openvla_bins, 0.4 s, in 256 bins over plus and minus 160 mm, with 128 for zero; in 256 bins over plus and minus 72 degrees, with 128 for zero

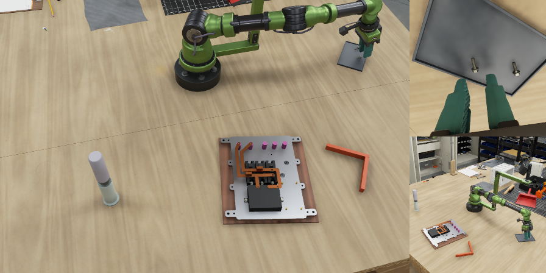R 612 -325 1506, 24 53 81, -24 -77 58, 23. Camera 1033, 0 -61 -79

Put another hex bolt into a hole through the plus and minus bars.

129 134 136 128 128 128 32
